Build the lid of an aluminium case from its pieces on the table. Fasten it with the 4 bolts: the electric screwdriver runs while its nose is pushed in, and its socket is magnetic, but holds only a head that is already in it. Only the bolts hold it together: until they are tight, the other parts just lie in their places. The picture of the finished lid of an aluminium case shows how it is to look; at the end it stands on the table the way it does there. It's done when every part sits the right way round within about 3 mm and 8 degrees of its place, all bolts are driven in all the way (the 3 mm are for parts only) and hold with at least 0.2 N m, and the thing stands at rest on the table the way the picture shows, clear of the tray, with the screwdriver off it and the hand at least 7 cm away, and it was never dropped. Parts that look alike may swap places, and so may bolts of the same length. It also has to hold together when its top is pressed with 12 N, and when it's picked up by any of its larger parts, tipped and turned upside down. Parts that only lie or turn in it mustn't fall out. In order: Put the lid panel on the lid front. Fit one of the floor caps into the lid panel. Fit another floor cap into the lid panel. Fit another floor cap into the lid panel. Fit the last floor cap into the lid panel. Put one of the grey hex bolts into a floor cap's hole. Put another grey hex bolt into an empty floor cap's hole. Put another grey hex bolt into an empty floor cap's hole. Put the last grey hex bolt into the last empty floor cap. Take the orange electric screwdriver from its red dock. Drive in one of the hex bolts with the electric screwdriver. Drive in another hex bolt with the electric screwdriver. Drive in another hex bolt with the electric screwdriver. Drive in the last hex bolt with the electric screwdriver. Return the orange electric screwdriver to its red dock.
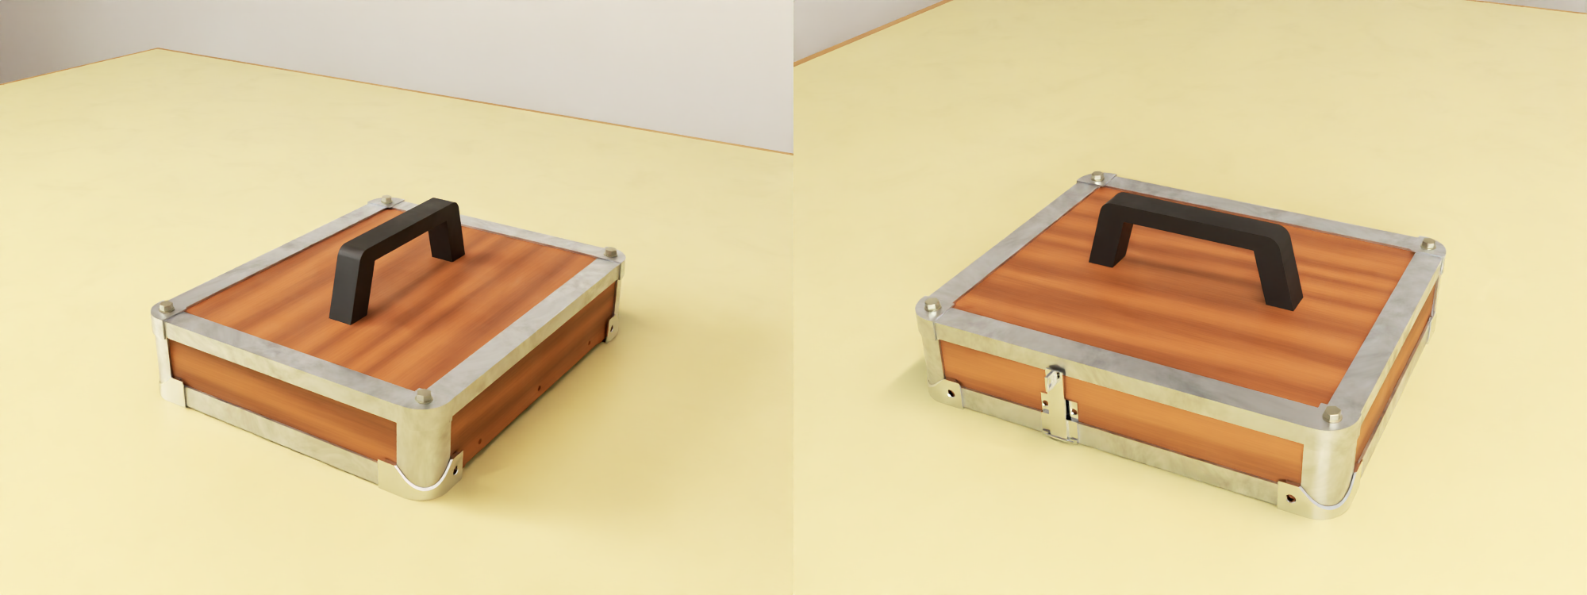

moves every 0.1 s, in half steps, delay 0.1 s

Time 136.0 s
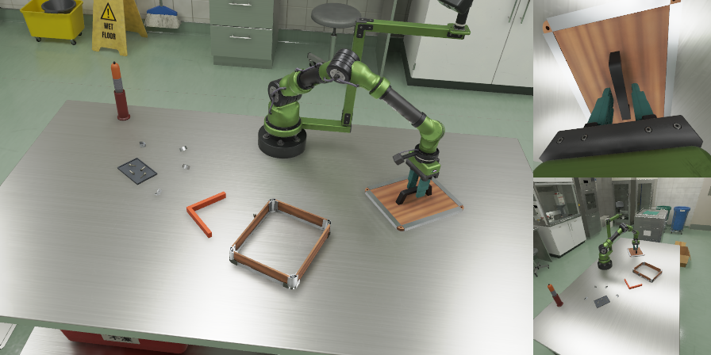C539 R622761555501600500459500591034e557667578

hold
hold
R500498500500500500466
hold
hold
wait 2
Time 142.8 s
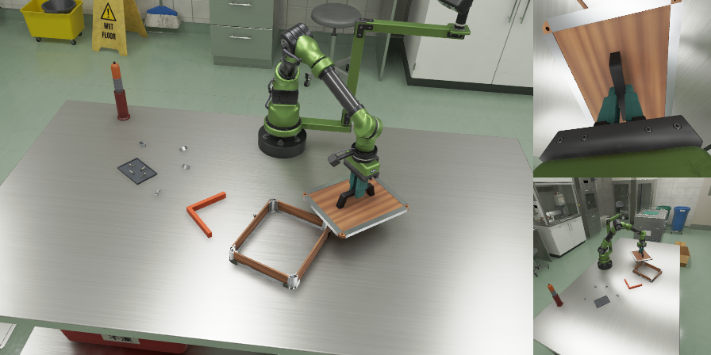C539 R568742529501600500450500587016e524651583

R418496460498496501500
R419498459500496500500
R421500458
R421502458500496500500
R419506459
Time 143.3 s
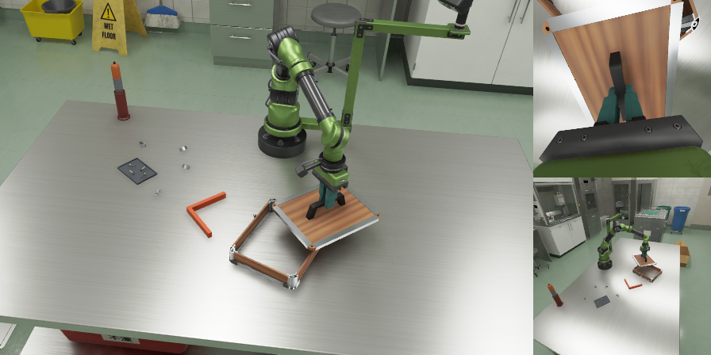C539 R545742518501600500447500585016e515652582

R419510459500496500500
R418510460498496501500
R422510465498496501500
R431508470
R448506476500498500500
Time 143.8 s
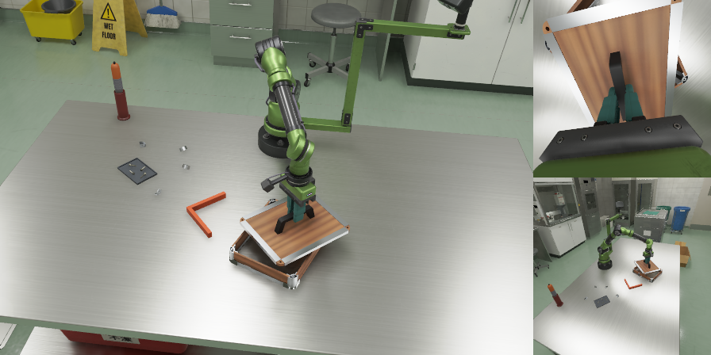C539 R524745507501600500444500583016e507657577

R464504483
R482502492
R493500498
hold
hold
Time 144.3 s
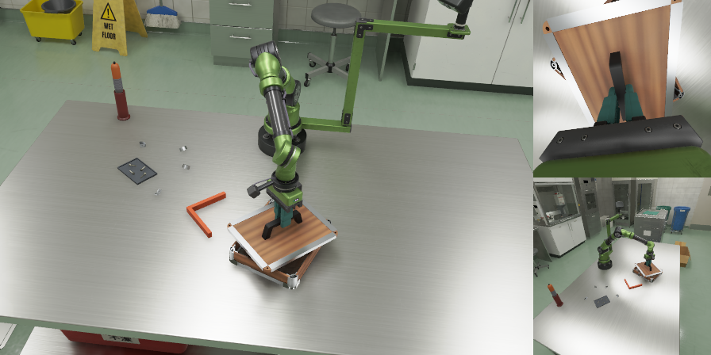C539 R517746504501600500443500582016e503660575

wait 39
R500498500500496500500
R500498500500488500500
R500500500500478500500
R499502498500468500500
R500502500500460500500
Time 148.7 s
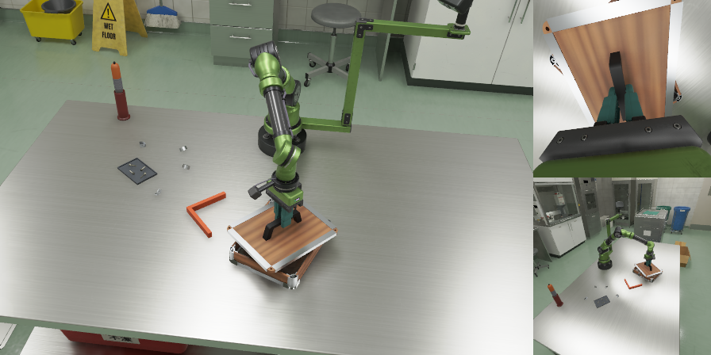C539 R517746504501600500436500577016e503660575

R501504502500458500500
R501504502500464500500
R498504501500474500500
R500504500500486500500
hold
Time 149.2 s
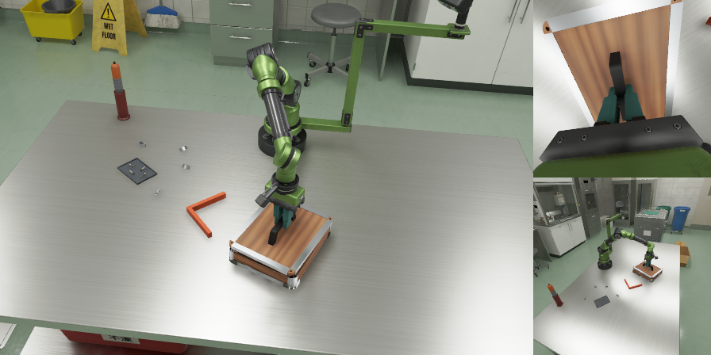C539 R517748504501600500414500551016e501661574

R503500500
R502498499500500500500
R500498500
hold
hold
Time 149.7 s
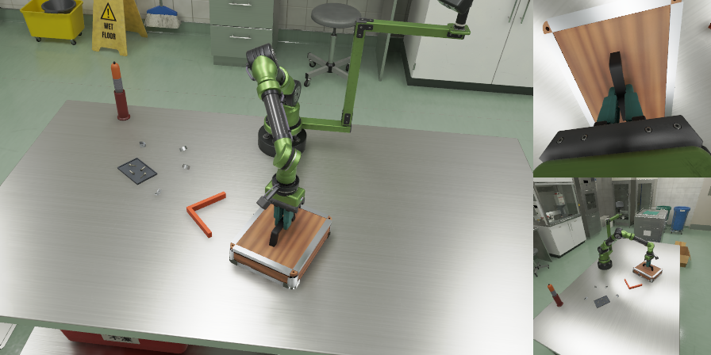C539 R517748504501600501413500549016e501661574

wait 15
R500500500
R502502499
R502502499
R500500500
R500500500
R500502500
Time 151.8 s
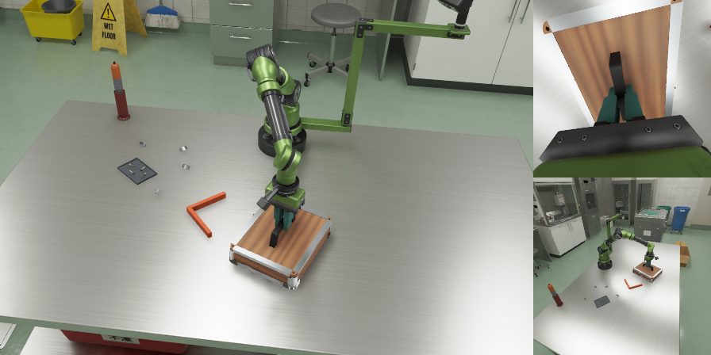C539 R517749504501600501413500549016e501662574

hold
R500502500
hold
R498502501
R498504501
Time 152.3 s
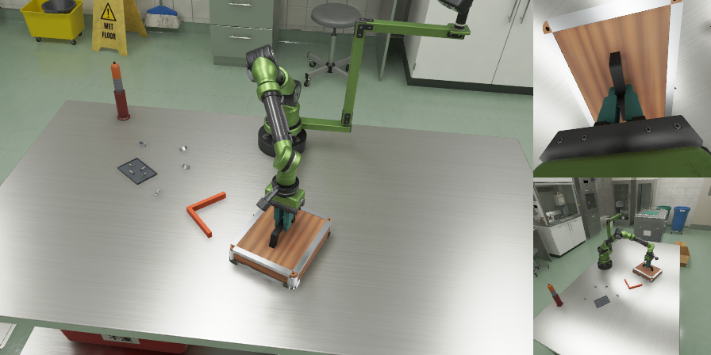C539 R517750504501600501413500549016e501662574

R500504500
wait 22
R500502500
R500500500
R500496500
R500492500
R500490500
R502490499
